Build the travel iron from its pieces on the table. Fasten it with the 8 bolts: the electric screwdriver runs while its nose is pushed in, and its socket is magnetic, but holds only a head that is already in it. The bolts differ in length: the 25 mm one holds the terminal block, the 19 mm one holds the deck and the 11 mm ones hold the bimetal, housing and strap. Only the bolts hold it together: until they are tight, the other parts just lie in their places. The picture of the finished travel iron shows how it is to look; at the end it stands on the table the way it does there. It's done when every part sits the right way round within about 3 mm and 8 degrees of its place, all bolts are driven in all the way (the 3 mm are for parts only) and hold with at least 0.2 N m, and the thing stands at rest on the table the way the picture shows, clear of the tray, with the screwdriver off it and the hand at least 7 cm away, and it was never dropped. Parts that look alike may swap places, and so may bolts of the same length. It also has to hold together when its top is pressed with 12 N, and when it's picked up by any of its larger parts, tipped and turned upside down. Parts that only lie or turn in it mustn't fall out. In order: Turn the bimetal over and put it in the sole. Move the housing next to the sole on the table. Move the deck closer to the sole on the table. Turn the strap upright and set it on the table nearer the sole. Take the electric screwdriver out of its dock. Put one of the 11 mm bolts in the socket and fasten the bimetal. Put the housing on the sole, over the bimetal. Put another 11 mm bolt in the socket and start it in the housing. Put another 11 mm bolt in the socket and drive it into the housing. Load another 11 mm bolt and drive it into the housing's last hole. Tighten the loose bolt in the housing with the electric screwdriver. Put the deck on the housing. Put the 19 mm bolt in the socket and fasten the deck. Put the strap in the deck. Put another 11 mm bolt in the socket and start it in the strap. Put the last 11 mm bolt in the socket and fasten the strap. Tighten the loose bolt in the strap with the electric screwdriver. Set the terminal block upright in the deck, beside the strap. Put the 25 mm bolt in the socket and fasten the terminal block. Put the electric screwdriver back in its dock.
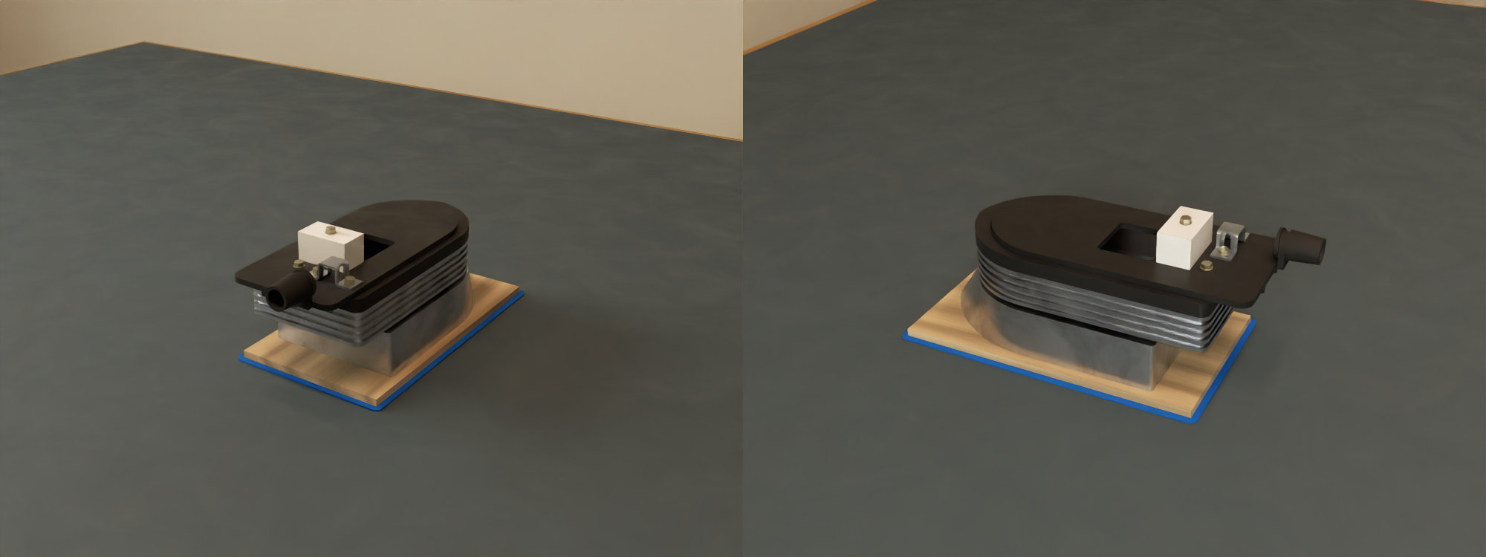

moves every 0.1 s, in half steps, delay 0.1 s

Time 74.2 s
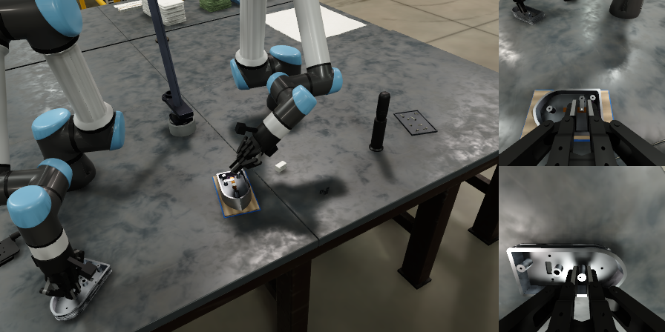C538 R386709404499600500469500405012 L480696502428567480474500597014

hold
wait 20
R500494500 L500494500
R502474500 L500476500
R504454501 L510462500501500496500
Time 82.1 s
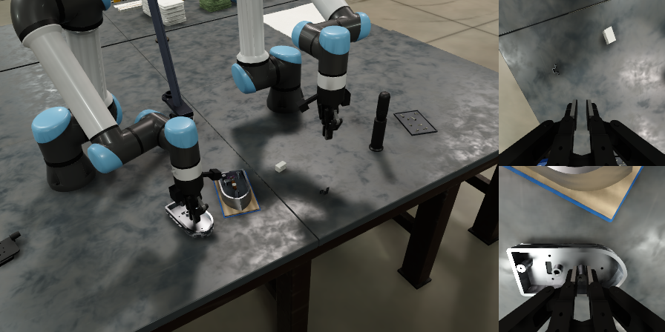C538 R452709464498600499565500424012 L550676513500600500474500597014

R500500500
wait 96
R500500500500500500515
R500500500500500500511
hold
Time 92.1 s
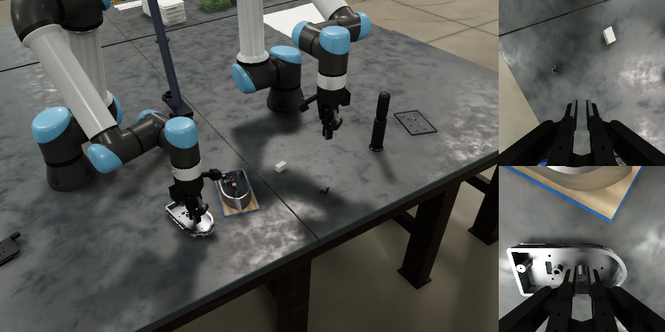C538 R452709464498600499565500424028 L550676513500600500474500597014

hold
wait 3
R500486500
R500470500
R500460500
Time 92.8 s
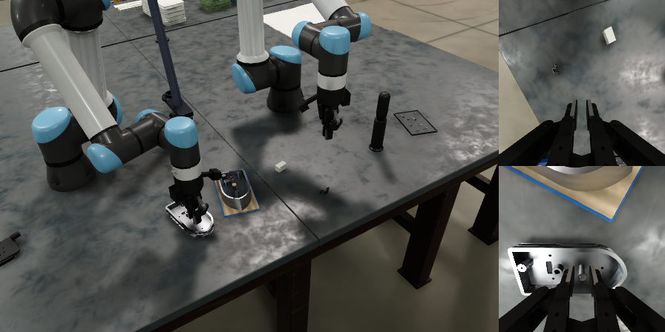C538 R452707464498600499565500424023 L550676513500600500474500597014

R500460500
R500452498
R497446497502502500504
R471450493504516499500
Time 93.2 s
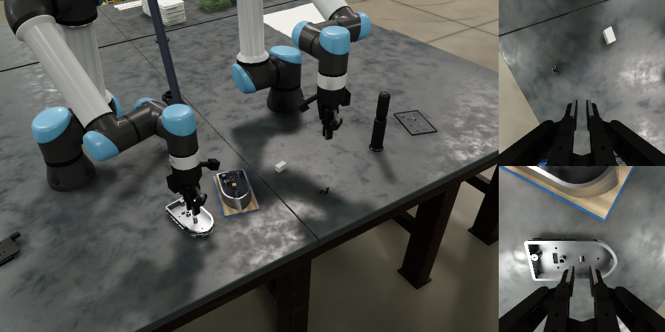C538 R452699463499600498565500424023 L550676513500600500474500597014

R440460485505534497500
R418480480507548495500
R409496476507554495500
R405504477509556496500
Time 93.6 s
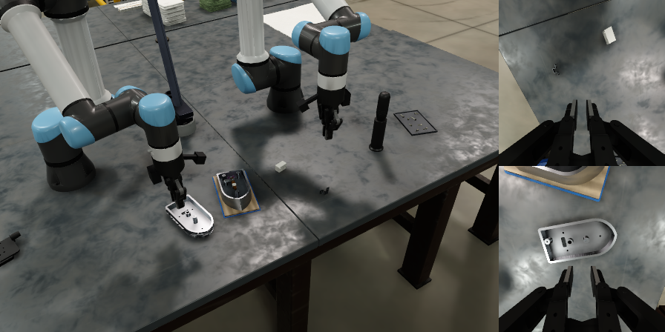C538 R439690460502600503541502409027 L550676513499600500474500597014

R402504478511558496500
R406504481511556498500
R405502483510556500500
R405500483512556501500
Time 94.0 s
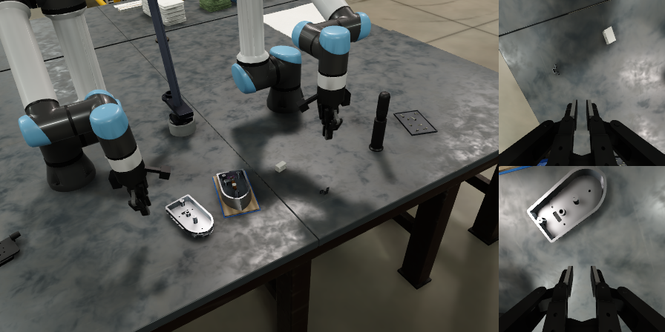C538 R420691456507599508504507400027 L550676513499600500474500597014

R403500483512556501500
R406502481514554503500
R408504481516554503505
R406506481516556503500
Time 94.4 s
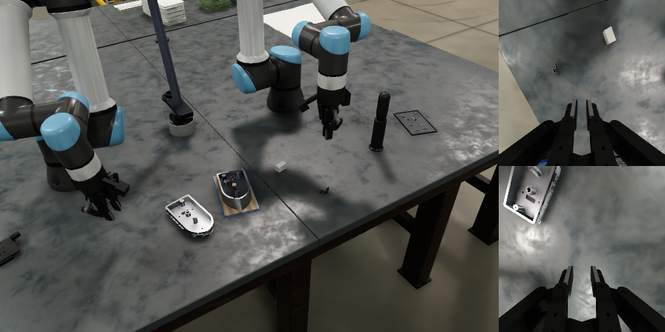C538 R399691452513598513462517409027 L550676513499600500474500597014

R404506481516556503496
R402504478517554506500
R401504474519554506500
R403502474519554506500
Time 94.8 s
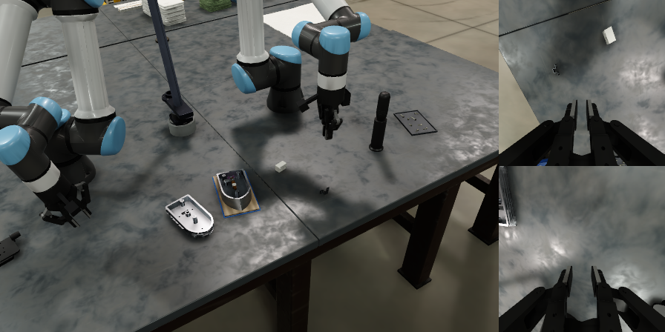C538 R378692448518597518428526435029 L550676513499600500474500597014

R403502476519552508500
R404500479521552509500
R408500480521554509506
R404500479523552509500
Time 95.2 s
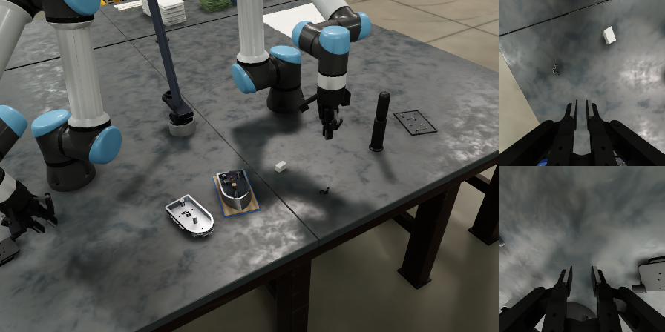C538 R358692443523594524408529473029 L550676513499600500474500597014

R401502476523550509500
R401506476522552511500
R400508480524552512500
R402506482524550512500
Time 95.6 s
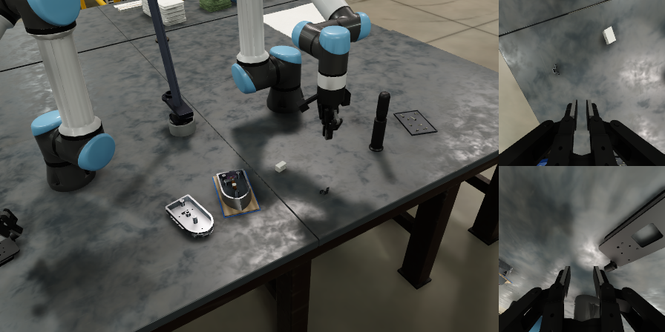C538 R336693438528592529404524517035 L550676513499600500474500597014

R404504481526548512500
R408506481524548512503
R416510483524544512503
R438526492518534510495
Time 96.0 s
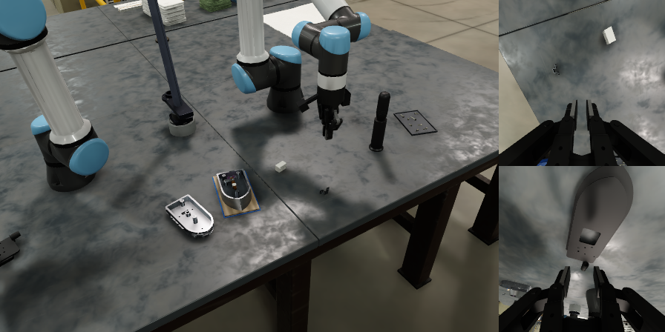C538 R315694434532588534417510555039 L550676513499600500474500597014

R470546504511520507500
R493548511505508503500
R504536511502502502500
R507518508
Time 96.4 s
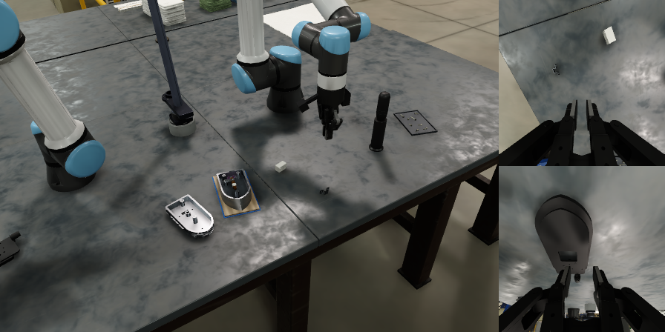C538 R307702434535586537428499569034 L549676513500600500474500597014

hold
hold
R500500500
hold
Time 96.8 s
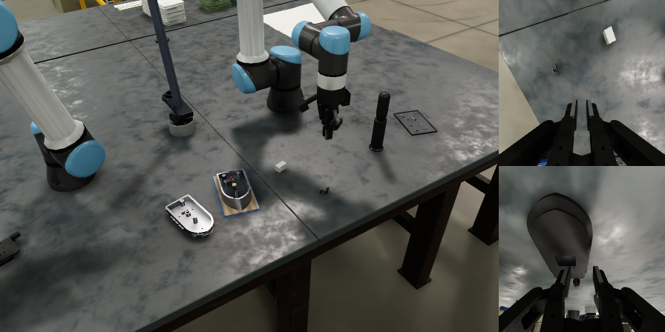C538 R308704435534587537428499569034 L550676513500600500474500597014

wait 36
R500504502
R503514507500504500500
R504522509
R507522508500504500500
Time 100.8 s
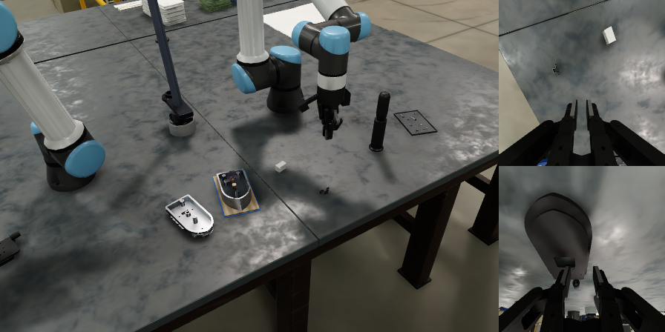C538 R308706436535587536429499570034 L550676513500600500474500597014

R505518505500502500500
R507516506
R505512503
hold
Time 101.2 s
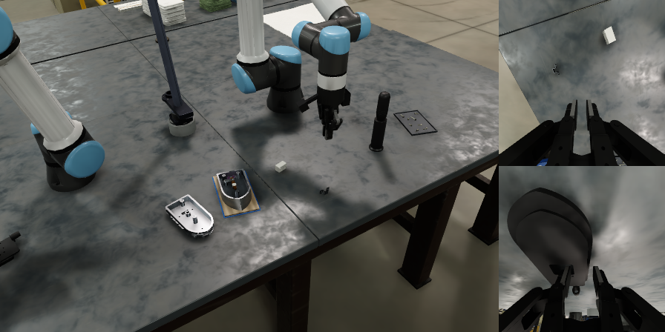C538 R309710437535586536430499571034 L550676513500600500474500597014

hold
R500500500500500500466
hold
R500500502
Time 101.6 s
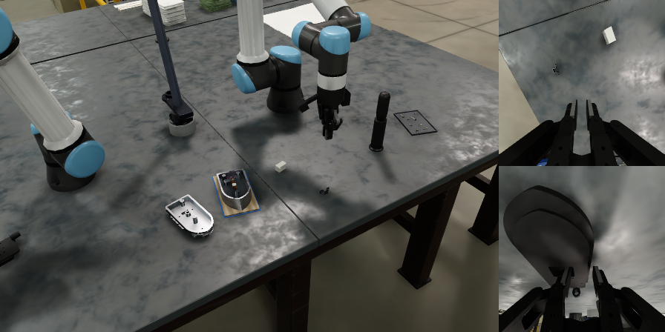C538 R309710437535586536430499571025 L550676513500600500474500597014

hold
hold
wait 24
R500492500
R500472500
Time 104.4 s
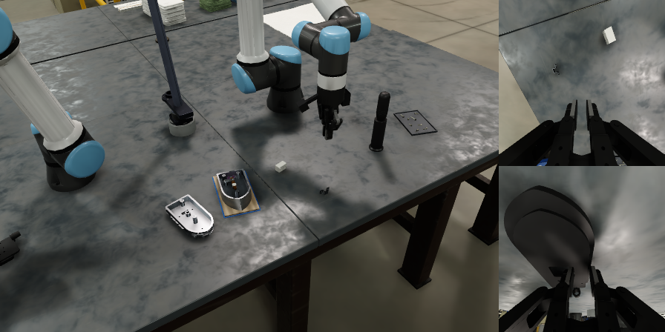C538 R309710437535586536430499571024 L550676513500600500474500597014

R502454502
R507444506498496500500
R522452513494488501500
R549472527489474502500
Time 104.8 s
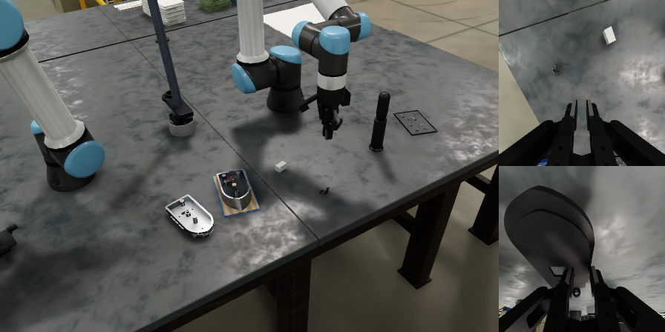C538 R310702438535587535429500570024 L550676513500600500474500597014

R573490541485462503500
R583502549483458502500
R587504550483456502500
R591502551485454505500
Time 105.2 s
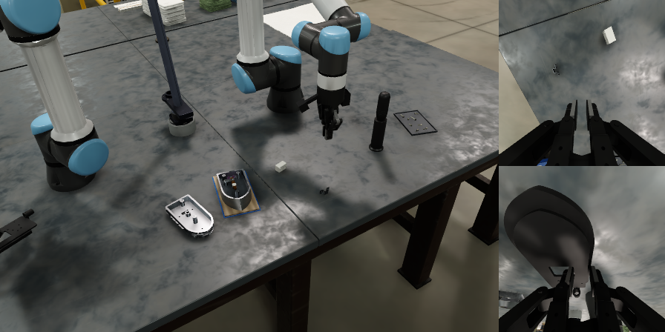C538 R324698446524591533413505550024 L549676513500600500474500597014

R591498549487454505500
R591496551489454504500
R591494551491454504500
R591494551493454505500
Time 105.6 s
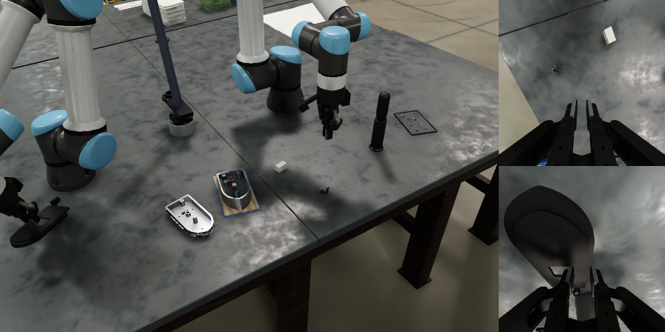C538 R344698457509595530401505516024 L550676513500600500474500597014

R587496550495454505500
R586496548495454503500
R586496548497454503500
R588496548499454506500
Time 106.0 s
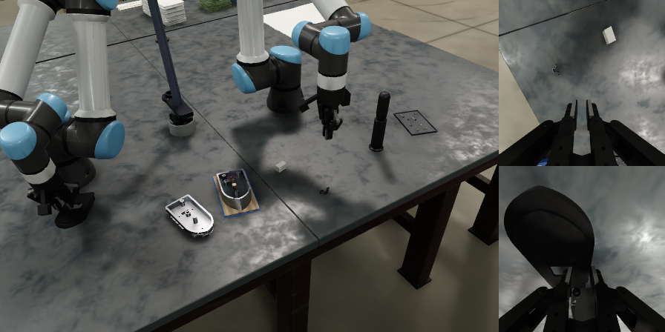C538 R364698468494597525402500480024 L550676513500600500474500597014

R588498548503454507500
R588500548505454507500
R586500548505454505500
R585498550507454506500
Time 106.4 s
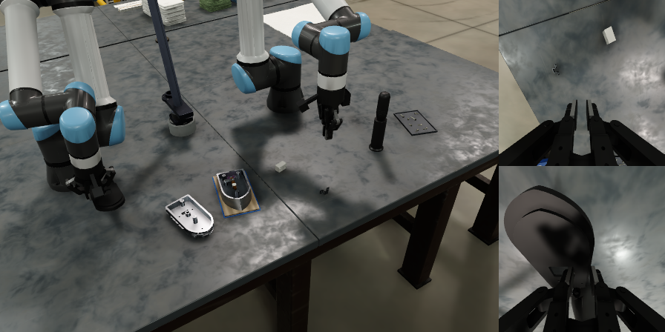C538 R382697479479596521416493446024 L550676513500600500474500597014

R587498550508454508500
R586498546512456509500
R586498546514456509500
R592500547514456509500
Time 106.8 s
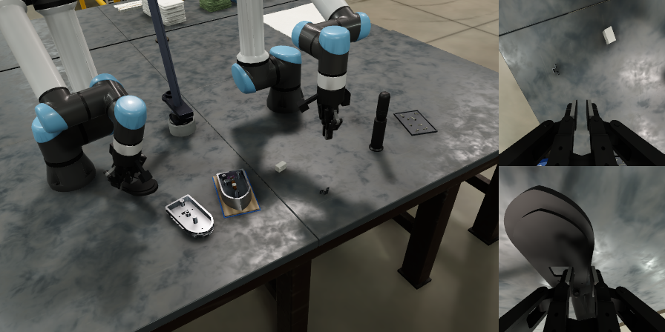C538 R401697490466593516441492420024 L550676513500600500474500597014

R588504546514460509500
R575514541514466509500
R557526531513476507500
R533538518509486504500
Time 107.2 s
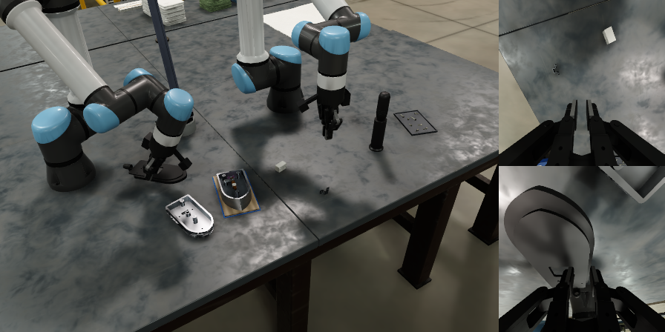C538 R419698500454588511469496405024 L549676513500600500474500597014

R515544505504494501500
R506542501
R502532500
hold
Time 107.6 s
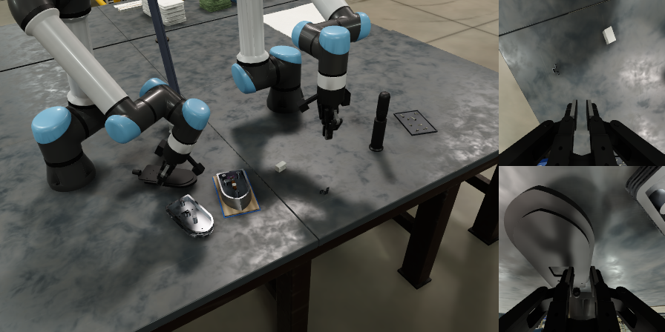C538 R423706503451586511476499403024 L550676513500600500474500597014

hold
hold
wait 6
R500500500
hold
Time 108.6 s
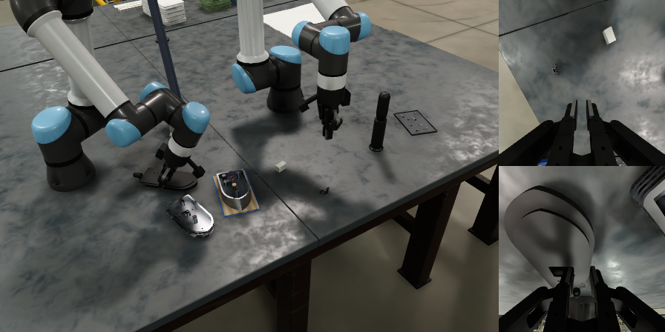C538 R423708503451587511476499403024 L550676513500600500474500597014

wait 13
R500504500
R500506498
R500508498500500502500
R500508500
R500508500
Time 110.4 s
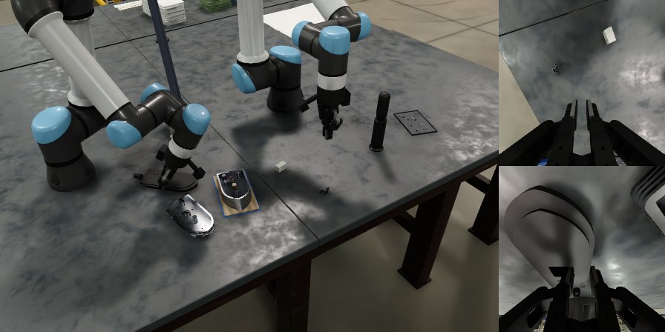C538 R424710503451586511476499403024 L550676513500600500474500597014

R500508500
R500500500
hold
hold
hold
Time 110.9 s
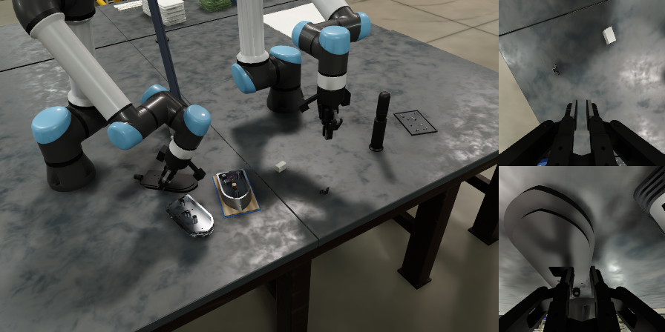C538 R423710503451586511476499403024 L550676513500600500474500597014

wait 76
R500500500500500500515
R500500500500500500510 L513498497501502506500
L530498492501502513500
L549496484501504521500
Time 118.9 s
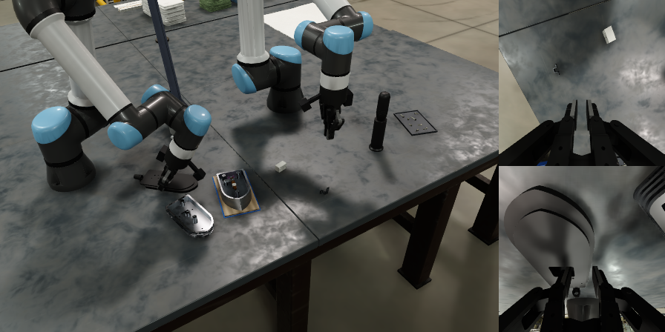C538 R423710503451586511476499403034 L552675512497600500475499597014

L565490476502506527500
R504490499 L580490473501508533500
R511474498 L588490473500508537500
R513464499 L592492475501508539500
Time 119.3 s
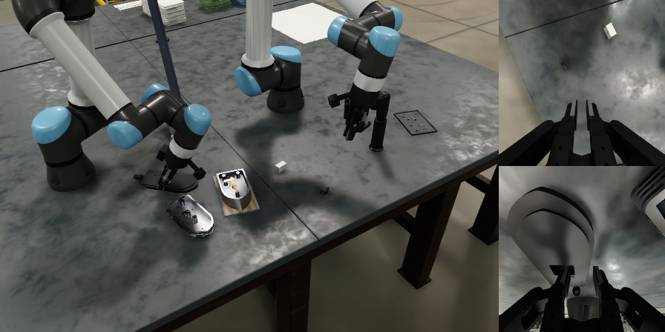C538 R424708503451586511476499403034 L569673506472596502482493598014

R513462497 L591494479501508541503
R513456497 L589494487501508541500
R513446499502498500503 L591496496499508541515
R533452497507486495500 L593498506499508543500
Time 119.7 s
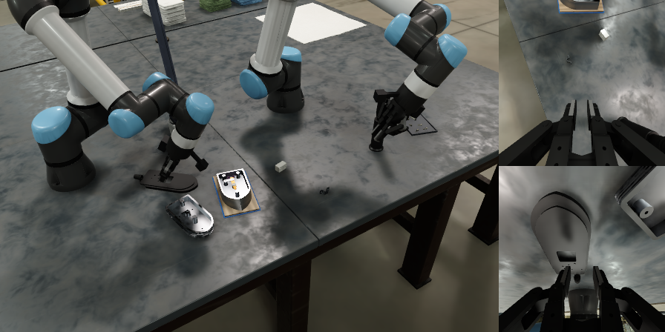C538 R427699502451587511476499403034 L586672503448586504490489599025

R563468494516470491494 L593500515499508543512
R585484488521460488500 L593498523499506543500
R598494485524454485500 L593494533499506543512
R602500486524452483500 L587496544496506544500
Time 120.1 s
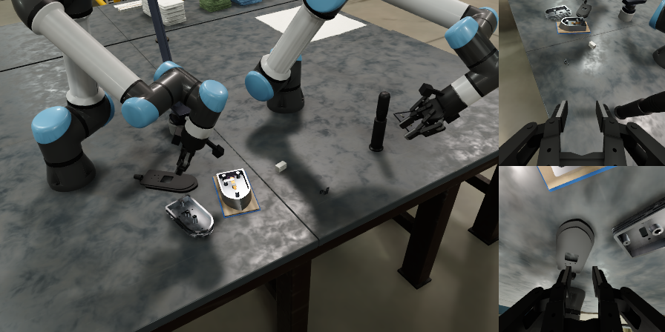C538 R442693500455589510501512401032 L607671507425566506498489599051

R605504491522452482500 L578500556496506546500
R605504491520450482500 L562506573498506547500
R605502489520448482497 L546508588497506549500
R605496487518450482500 L528508594496504546500
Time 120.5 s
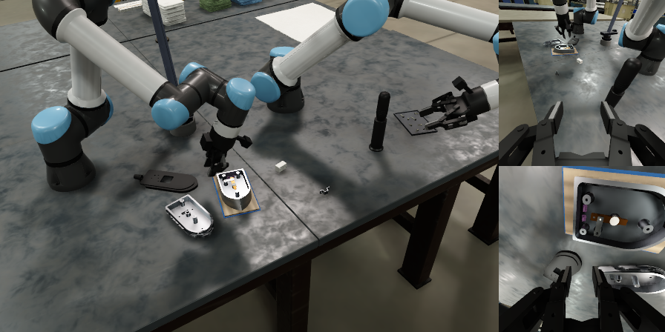C538 R468693497463592510544527414031 L623671524407535507505494600057

R603494488518450482497 L516512596494504544500
R601496488517448481500 L499514586496504538504
R601502488517448481500 L485522575497504532500
R601504488514450483500 L468524550500502520496
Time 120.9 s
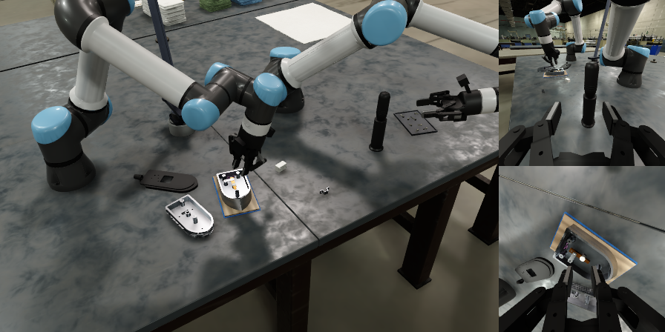C538 R487692495470595510573529438028 L625674540401511507507500600061

R603502486512448482500 L455528529500502510500
R603500488512448482500 L454522512
R600502492512448482497 L464522504500502500500
R598502493510448482500 L482514500
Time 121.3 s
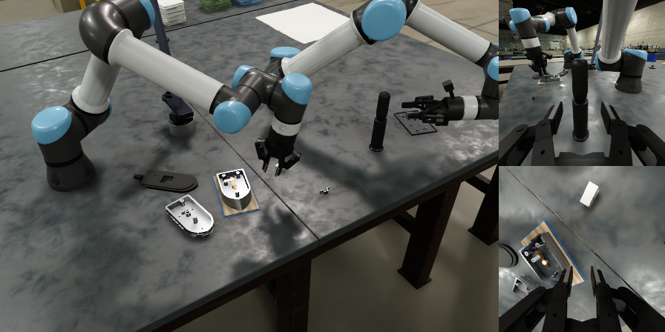C538 R510692493478597510594524474028 L616680546400503507507501600058

R602498492508448481497 L492506500
R603498490506448481500
R603500488506446481500
R597504489506450483500
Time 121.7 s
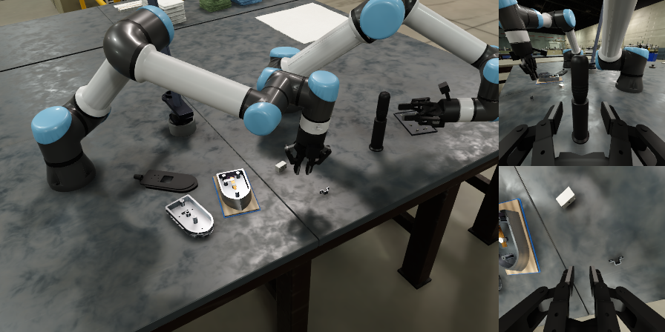C538 R532692491487599509598512515024 L614681546400504508508501600058

R590510489503452484500
R565528492503464488500
R538548496502480492503
R515552497501492496500
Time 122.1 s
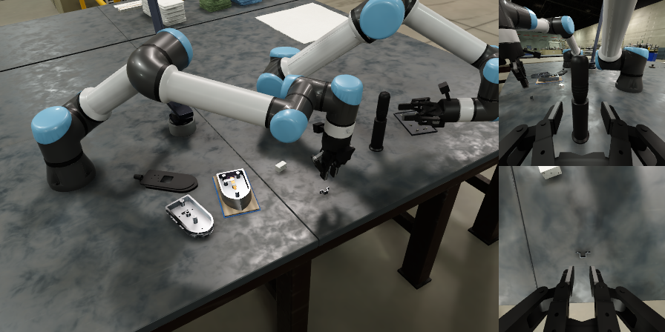C538 R549696489493599509589502545025 L614681546400504508508501600058

R505544497500498498495
R500526498
hold
R500500500498500498500
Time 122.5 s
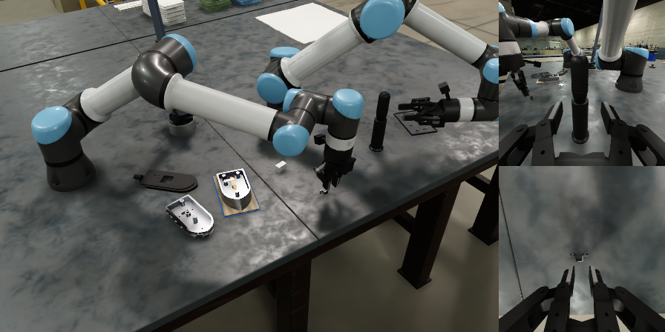C538 R550704489494599510588501547022 L614681546400504508508501600058

hold
hold
hold
R500500500
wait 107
R500502500
R496512501
